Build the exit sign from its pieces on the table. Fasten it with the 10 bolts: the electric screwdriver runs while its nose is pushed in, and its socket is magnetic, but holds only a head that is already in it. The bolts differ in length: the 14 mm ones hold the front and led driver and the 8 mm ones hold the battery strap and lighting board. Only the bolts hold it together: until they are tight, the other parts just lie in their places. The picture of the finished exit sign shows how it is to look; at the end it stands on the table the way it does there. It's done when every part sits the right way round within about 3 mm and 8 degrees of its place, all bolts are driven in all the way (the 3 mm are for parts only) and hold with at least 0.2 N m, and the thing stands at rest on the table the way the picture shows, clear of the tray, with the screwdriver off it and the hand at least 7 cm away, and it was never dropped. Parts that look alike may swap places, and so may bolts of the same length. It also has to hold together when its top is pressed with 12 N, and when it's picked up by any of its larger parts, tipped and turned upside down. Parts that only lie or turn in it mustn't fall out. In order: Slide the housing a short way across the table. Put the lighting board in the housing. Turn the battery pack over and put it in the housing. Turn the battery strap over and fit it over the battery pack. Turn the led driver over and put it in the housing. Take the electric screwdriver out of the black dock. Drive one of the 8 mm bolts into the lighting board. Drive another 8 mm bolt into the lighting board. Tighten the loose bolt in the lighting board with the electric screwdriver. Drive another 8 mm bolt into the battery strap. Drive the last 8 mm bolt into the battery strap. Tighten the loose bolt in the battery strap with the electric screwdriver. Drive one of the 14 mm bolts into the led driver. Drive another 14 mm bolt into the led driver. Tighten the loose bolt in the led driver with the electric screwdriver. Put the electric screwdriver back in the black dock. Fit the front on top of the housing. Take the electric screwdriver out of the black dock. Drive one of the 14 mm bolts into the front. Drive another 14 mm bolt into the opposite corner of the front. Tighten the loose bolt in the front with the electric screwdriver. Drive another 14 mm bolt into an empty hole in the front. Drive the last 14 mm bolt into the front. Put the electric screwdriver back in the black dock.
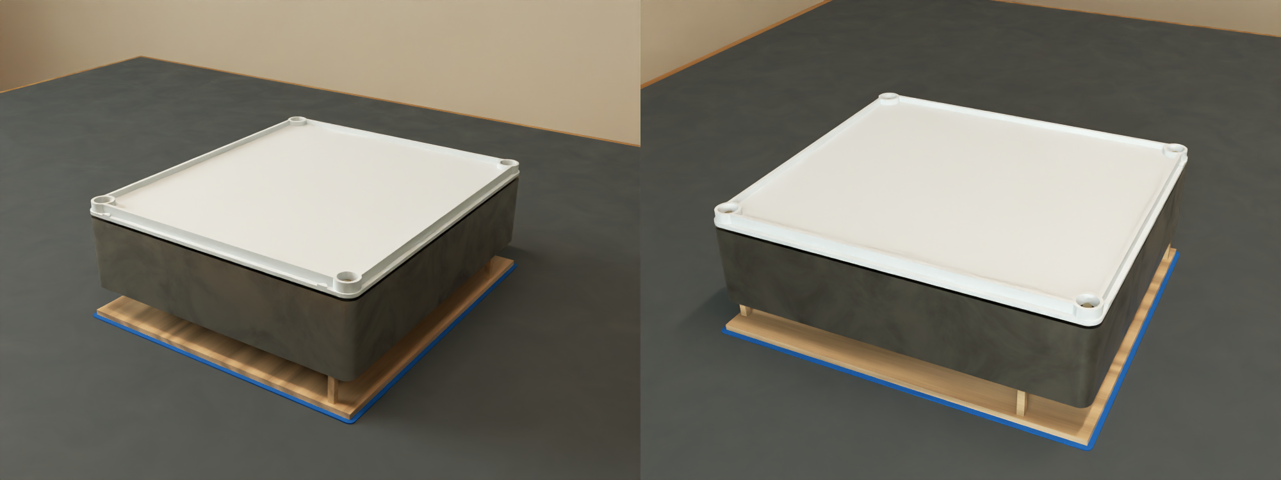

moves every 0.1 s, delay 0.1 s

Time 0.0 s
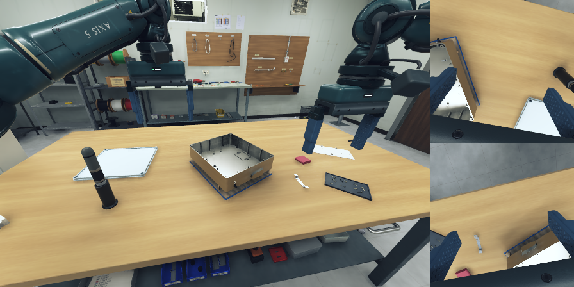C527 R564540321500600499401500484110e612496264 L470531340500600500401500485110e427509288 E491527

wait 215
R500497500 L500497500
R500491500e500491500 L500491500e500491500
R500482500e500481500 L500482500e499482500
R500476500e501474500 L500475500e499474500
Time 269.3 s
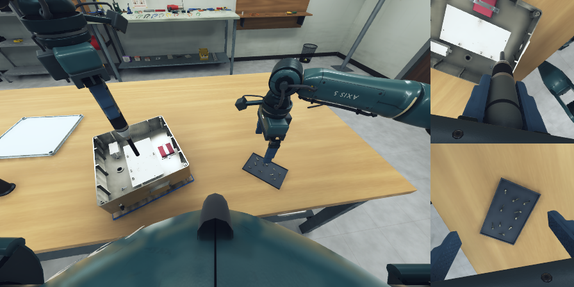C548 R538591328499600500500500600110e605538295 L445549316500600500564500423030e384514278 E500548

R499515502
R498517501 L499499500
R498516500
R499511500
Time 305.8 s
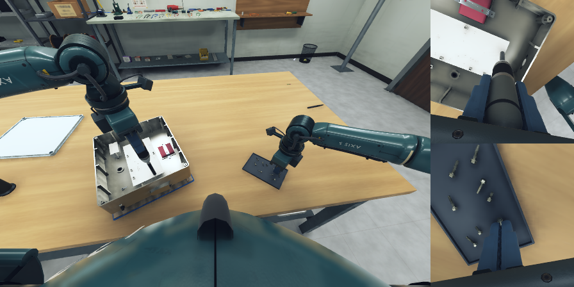C548 R559626328499600500571501571002e617553282 L449577317501600502564501423030e382526280 E500548

L500501499
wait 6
L500501498
L501500497
hold
hold
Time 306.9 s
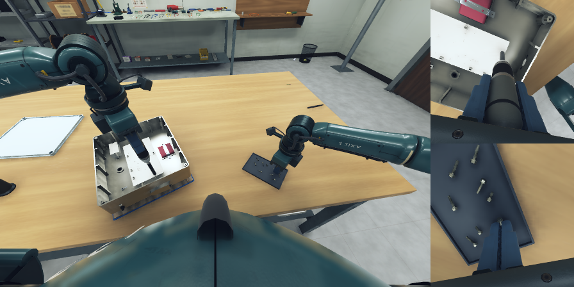C548 R559626328499600500571501571002e617553282 L449577316501600503564502423030e382526280 E500548

L500500499
L499500500
hold
L500500500
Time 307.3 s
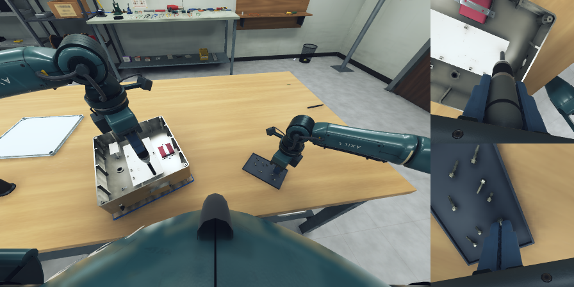C548 R559626328499600500571501571002e617553282 L449577316501600503564501423030e382526280 E500548

hold
hold
hold
hold
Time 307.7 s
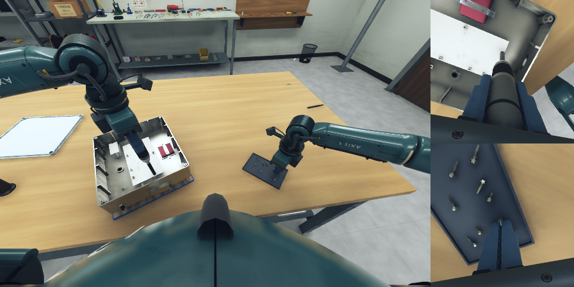C548 R559626328499600500571501571002e617553282 L449578317501600502564501423030e382526280 E500548

hold
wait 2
L501500498
L502500496e500497499
Re500497502
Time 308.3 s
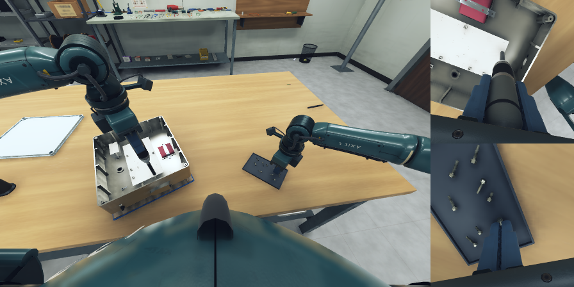C548 R559626328499600500571501571002e617553282 L449578316501600502564501423030e382526280 E500548

hold
L501500499
L500501501
hold
